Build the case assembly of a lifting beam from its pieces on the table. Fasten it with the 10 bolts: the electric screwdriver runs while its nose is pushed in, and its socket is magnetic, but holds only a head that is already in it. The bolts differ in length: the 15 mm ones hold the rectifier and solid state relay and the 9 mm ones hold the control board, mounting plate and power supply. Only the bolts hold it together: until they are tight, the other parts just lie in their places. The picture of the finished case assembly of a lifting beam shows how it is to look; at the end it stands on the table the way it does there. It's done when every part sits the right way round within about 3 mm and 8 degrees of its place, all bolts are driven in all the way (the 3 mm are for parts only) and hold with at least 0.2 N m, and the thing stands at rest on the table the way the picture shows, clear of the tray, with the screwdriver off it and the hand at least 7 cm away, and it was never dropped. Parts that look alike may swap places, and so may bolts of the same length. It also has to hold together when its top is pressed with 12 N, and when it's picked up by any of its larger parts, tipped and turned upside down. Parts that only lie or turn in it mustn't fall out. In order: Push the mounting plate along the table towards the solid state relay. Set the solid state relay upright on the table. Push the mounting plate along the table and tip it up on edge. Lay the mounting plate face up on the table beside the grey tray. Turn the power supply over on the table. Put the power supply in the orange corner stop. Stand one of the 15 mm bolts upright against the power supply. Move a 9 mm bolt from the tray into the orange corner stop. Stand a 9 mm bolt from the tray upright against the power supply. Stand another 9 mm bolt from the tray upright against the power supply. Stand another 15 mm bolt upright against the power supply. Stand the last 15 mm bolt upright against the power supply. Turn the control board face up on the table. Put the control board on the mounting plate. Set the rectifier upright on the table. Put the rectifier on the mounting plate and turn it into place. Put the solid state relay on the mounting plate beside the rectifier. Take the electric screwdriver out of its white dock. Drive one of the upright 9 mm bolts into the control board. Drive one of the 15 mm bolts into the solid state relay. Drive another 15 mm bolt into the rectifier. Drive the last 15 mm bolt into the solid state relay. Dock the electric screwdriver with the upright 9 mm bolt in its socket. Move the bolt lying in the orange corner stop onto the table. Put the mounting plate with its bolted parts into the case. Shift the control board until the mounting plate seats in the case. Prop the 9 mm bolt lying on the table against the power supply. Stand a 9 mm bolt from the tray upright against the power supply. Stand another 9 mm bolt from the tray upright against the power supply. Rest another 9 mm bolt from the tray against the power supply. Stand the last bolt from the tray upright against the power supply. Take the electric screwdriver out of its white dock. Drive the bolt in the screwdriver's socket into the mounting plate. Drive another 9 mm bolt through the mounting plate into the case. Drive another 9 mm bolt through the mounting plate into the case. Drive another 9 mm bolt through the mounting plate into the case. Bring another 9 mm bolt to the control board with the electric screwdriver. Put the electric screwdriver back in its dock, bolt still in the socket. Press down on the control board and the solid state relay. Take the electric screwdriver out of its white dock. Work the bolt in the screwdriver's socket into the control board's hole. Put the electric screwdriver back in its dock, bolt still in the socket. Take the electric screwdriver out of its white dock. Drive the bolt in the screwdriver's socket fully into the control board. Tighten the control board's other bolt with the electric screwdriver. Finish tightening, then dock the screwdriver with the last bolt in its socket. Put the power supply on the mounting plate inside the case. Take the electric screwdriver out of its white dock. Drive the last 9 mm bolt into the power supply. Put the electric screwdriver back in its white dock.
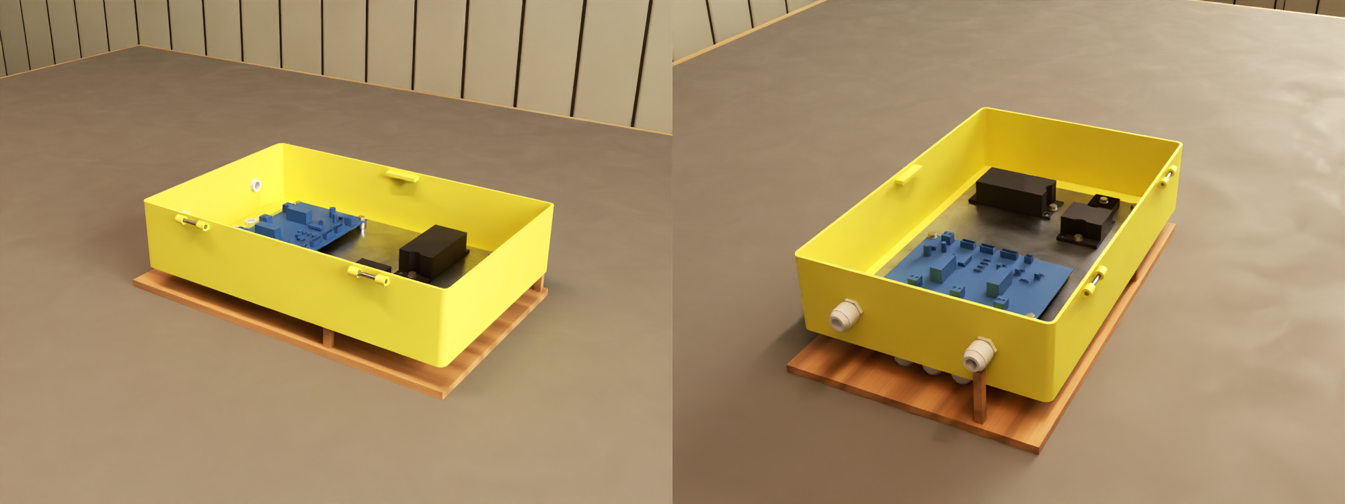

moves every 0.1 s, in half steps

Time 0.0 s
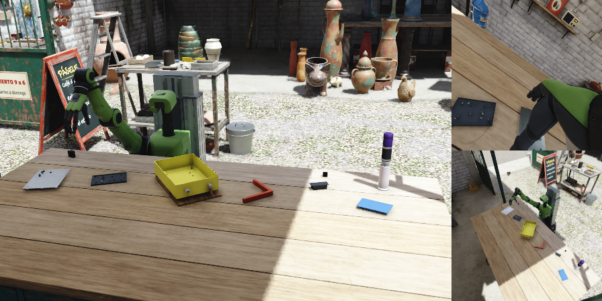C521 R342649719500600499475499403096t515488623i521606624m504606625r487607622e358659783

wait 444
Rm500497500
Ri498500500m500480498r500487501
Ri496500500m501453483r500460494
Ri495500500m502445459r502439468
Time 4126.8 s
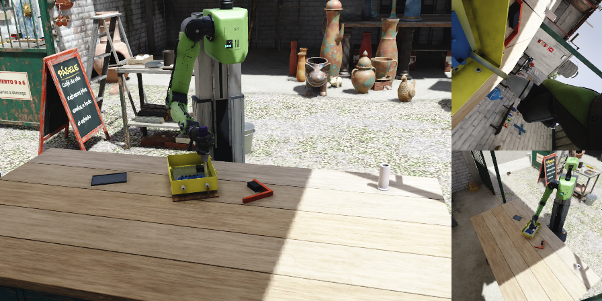C521 R470656661472497404596500472000t536565602i520534573m505534572r491530566e438641783

hold
R479526530t498508495
R478526533493492490500
R477526535
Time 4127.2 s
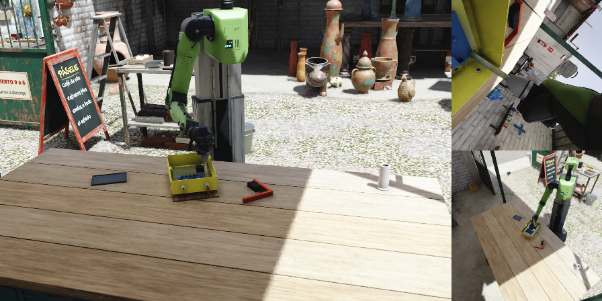C521 R470656661472497404596500472000t537565602i520534573m505534572r491530566e437641783

hold
hold
R474526534
hold
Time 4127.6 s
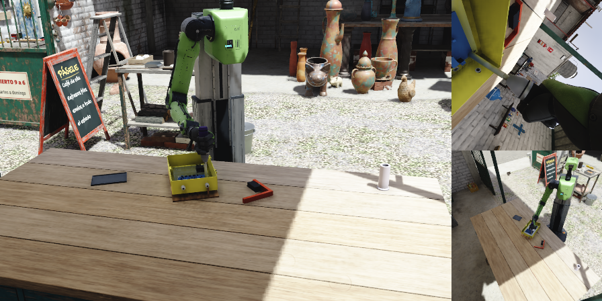C521 R470656661473497404596500473000t537565602i520534573m505534572r491530566e437641783

hold
hold
hold
Rm501511483
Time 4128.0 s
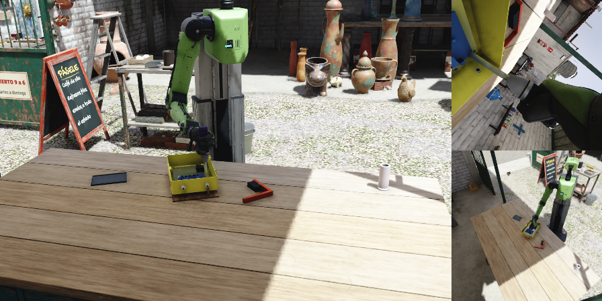C521 R470656662473497404596500473000t537565602i520534573m505534572r491530566e437641783

Ri503511482
hold
Rt497509494r500513486
hold
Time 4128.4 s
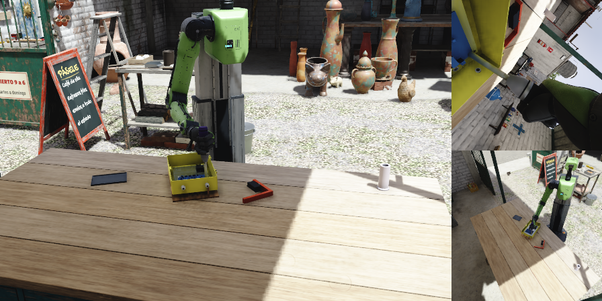C521 R470656661473497404596500473000t537565602i520534573m506534572r491530566e437641783

hold
R474526534494492492500t497508495
hold
Rr499513486
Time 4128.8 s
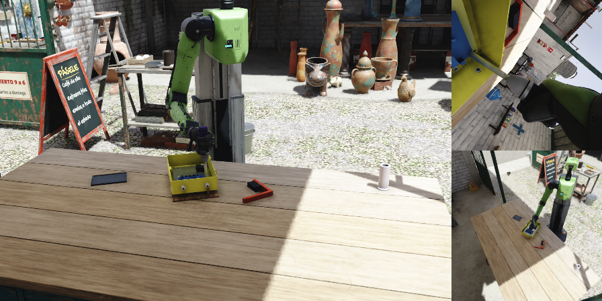C521 R470655662473496404596500473000t537566602i520534573m506534572r492530566e437641783

hold
hold
hold
hold
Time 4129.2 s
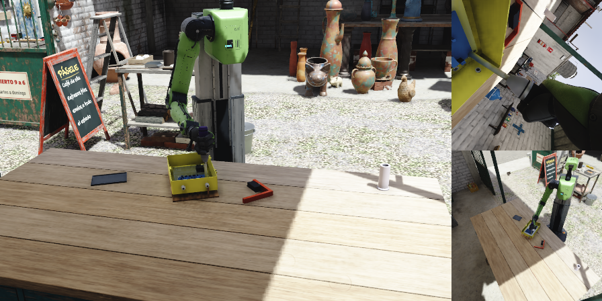C521 R470655662473496404596500473000t537566602i520534573m506534572r491530566e437641783

hold
hold
hold
Rt497508496m500511483
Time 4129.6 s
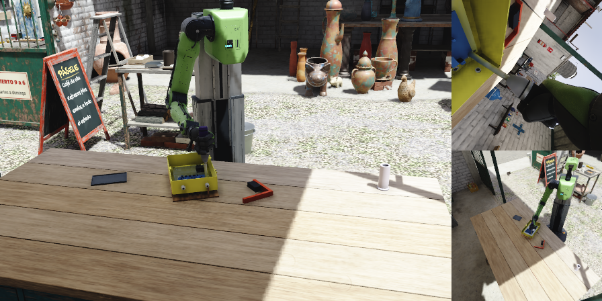C521 R470655662473496404596500473000t537566602i520534573m506534572r491530566e437641783

hold
R472526535
R471526538t497508495
R470526539
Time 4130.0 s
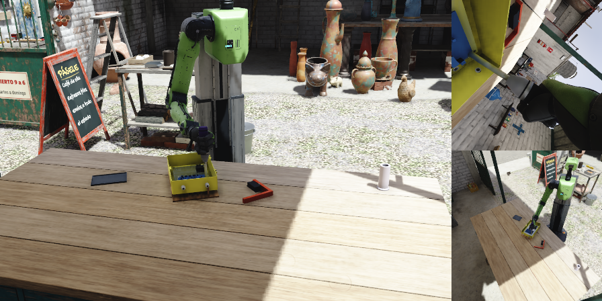C521 R470655662473496404596500473000t537565603i520534573m505534572r491530566e437641783

R470526541
R470526543494490492500
R468526544r498513487
R468526544
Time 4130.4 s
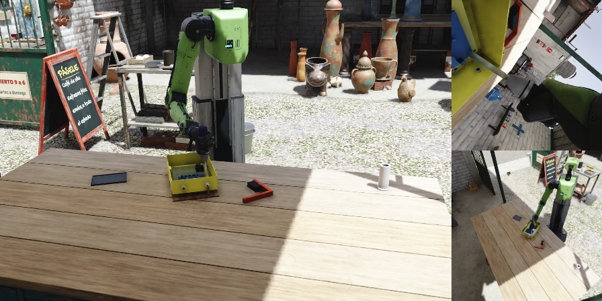C521 R470656663473496404596499473000t537565602i520535573m505534572r491530566e436641784

R468526540
Ri503510481
hold
hold
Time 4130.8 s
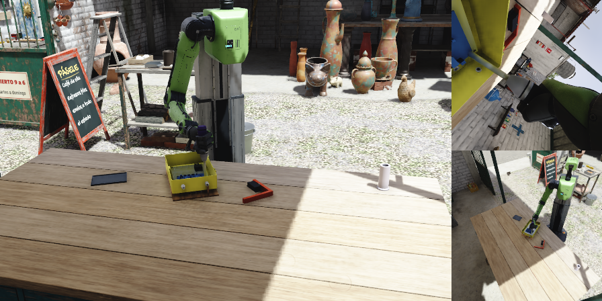C521 R469656664474497404597499474000t537565602i520534573m505534572r491530566e435641785

hold
hold
Rr499513486
Rm501511483
